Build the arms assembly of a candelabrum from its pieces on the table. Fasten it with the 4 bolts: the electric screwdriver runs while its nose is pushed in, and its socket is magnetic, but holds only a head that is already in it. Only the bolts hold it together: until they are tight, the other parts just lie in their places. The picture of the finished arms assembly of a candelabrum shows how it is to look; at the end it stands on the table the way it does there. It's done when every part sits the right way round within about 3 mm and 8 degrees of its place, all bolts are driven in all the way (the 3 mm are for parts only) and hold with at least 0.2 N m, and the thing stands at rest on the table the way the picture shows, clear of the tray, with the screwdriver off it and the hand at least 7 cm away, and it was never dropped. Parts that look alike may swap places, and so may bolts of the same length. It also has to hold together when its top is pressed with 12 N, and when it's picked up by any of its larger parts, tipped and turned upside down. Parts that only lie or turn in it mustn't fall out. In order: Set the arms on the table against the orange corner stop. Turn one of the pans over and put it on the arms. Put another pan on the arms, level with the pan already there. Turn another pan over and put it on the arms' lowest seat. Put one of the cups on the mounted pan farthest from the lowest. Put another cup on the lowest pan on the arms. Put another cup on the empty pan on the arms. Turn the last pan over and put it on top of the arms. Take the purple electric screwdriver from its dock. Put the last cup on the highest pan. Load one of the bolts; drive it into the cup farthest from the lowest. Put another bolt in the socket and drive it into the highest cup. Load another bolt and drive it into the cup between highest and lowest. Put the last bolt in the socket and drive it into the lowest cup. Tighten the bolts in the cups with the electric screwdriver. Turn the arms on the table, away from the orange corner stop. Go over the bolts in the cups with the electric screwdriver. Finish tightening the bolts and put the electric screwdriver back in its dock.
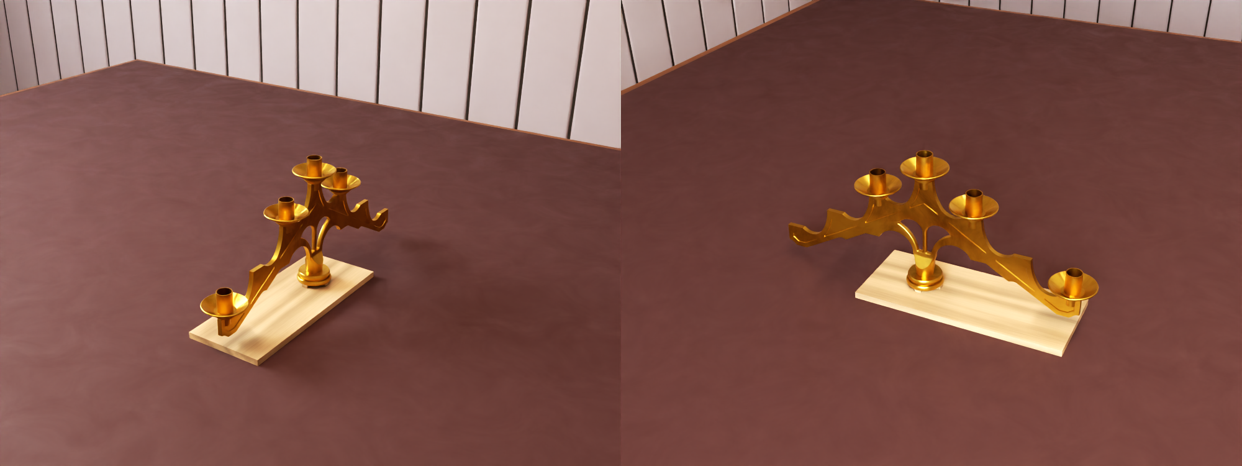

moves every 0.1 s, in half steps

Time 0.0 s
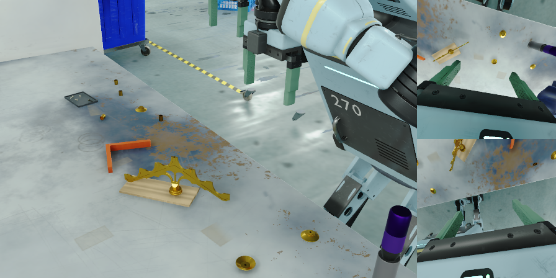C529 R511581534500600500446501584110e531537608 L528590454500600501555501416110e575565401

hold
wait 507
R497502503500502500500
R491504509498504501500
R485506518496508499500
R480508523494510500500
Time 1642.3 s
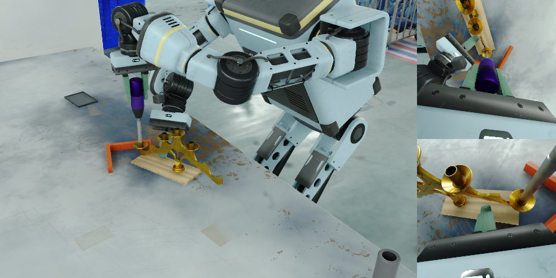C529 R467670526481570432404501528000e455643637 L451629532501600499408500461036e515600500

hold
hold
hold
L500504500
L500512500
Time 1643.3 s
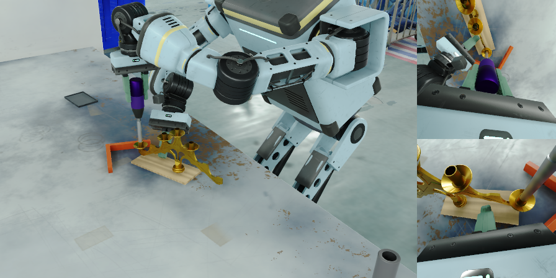C529 R467670526481571432404501528000e455643637 L451629532501600499408500461036e515600500

hold
hold
Le499514509
hold
hold
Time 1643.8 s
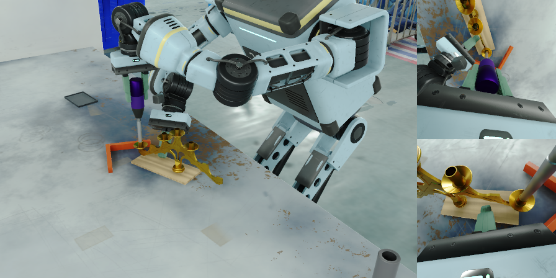C529 R467670526481571432404501528000e455642637 L451629532501600499408500461036e515602501

hold
hold
hold
hold
hold
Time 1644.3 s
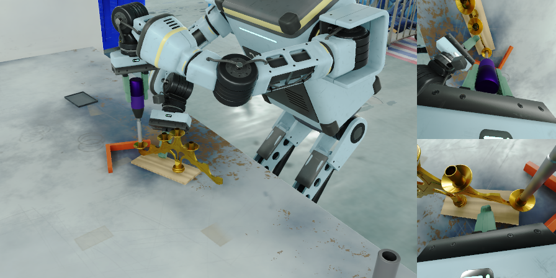C529 R467670526481571432404501528000e455642637 L451629532501600499408500461036e515602501

hold
hold
hold
hold
hold
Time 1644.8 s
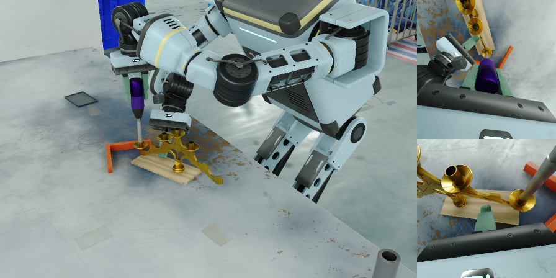C529 R467670526481570432404501528000e455642637 L451629532501600499408500461036e515602501

hold
hold
hold
hold
hold
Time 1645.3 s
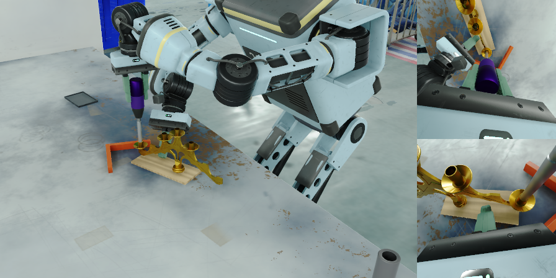C529 R467670526481570432404501528000e455642637 L451629532501600499408500461036e515602501

hold
hold
hold
hold
hold
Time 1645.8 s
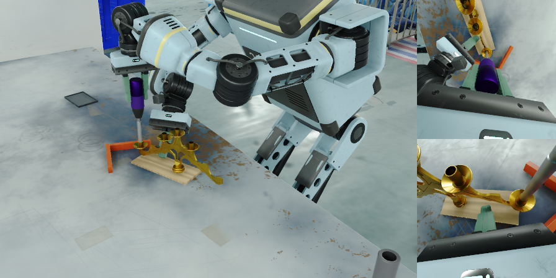C529 R467670526481570432404501528000e455642637 L451629532501600499408500461036e515602501

hold
hold
hold
hold
hold
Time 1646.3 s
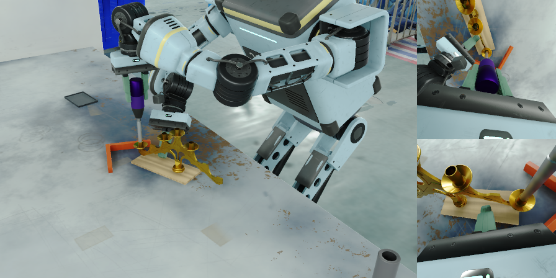C529 R467670526481570432404501528000e455642637 L451629532501600499408500461036e515602501

hold
hold
hold
hold
hold
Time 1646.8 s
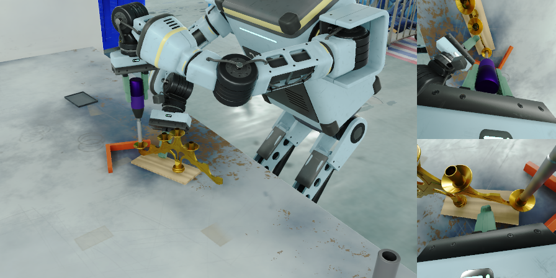C529 R467670526481570432404501528000e455642637 L451629532501600499408500461036e515602501

hold
hold
hold
hold
hold
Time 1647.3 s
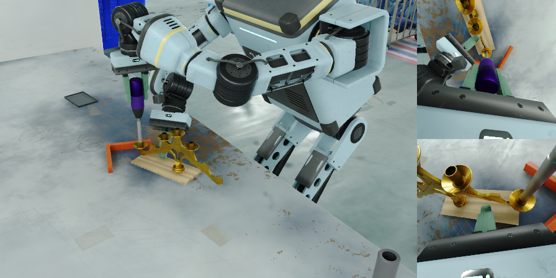C529 R467670526481570432404501528000e455642637 L451629532501600499408500461036e515602501

hold
hold
hold
hold
hold
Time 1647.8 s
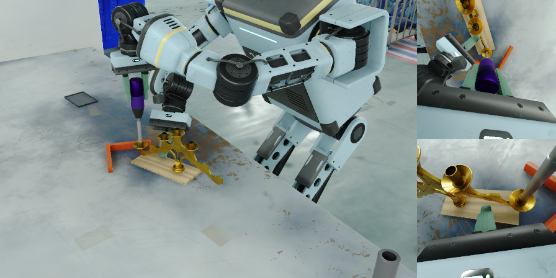C529 R467670526481570432404501528000e455642637 L451629532501600499408500461036e515602501

hold
hold
hold
hold
hold
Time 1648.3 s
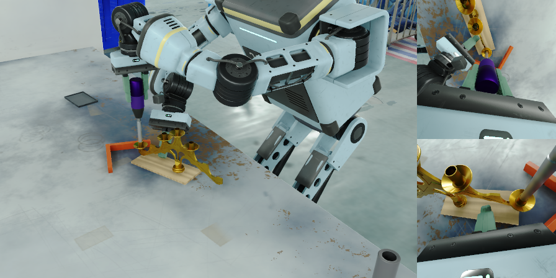C529 R467670526481570432404501528000e455642637 L451629532501600499408500461036e515602501

hold
hold
hold
hold
hold
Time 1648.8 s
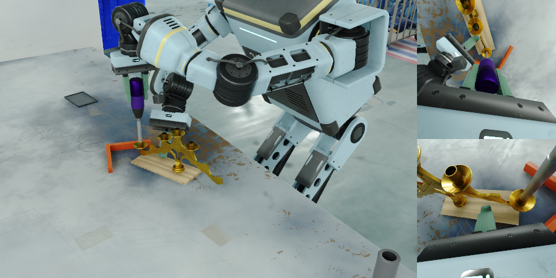C529 R467670526481570432404501528000e455642637 L451629532501600499408500461036e515602501

hold
hold
hold
hold
hold
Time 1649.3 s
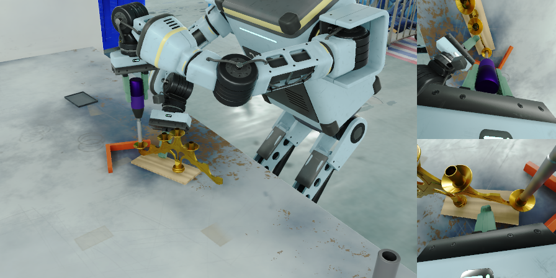C529 R467670526481570432404501528000e455642637 L451629532501600499408500461036e515602501

hold
hold
hold
hold
hold
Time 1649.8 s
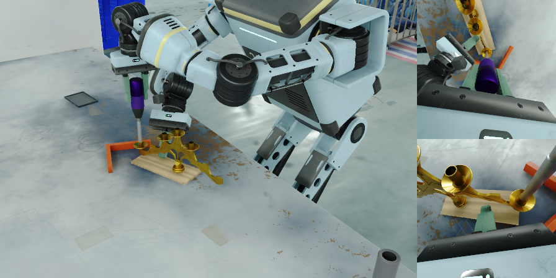C529 R467670526481570432404501528000e455642637 L451629532501600499408500461036e515602501

hold
hold
hold
hold
hold
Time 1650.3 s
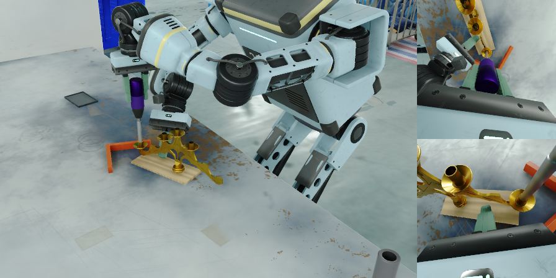C529 R467670526481570432404501528000e455642637 L451629532501600499408500461036e515602501

hold
hold
hold
hold
hold
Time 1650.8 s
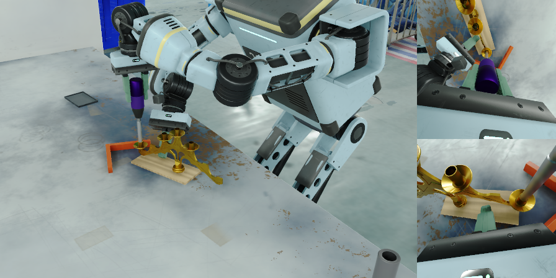C529 R467670526481570432404501528000e455642637 L451629532501600499408500461036e515602501

hold
hold
hold
hold
hold
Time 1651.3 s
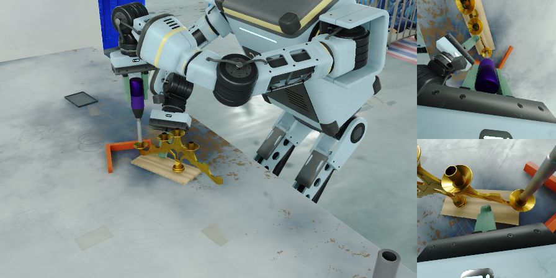C529 R467670526481570432404501528000e455642637 L451629532501600499408500461036e515602501

hold
hold
hold
hold
hold
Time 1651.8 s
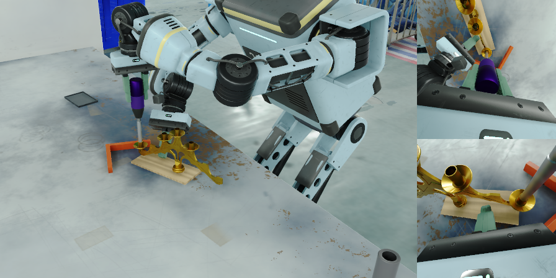C529 R467670526481570432404501528000e455642637 L451629532501600499408500461036e515602501

hold
hold
hold
hold
hold
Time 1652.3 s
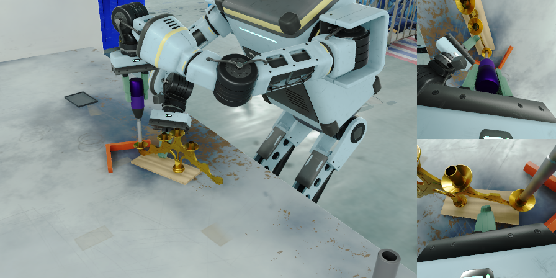C529 R467670526481570432404501528000e455642637 L451629532501600499408500461036e515602501

hold
hold
hold
hold
hold
